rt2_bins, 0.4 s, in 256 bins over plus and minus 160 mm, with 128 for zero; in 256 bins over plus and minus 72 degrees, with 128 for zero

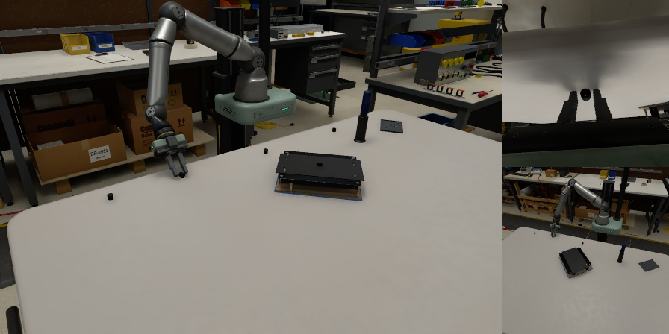R 313 -490 18, 71 0 -71, 0 100 1, 25. Base. Camera 1297 -916 576, -72 52 -46, 59 81 1

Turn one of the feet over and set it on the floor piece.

0 126 128 127 128 128 129 197 128 128 128
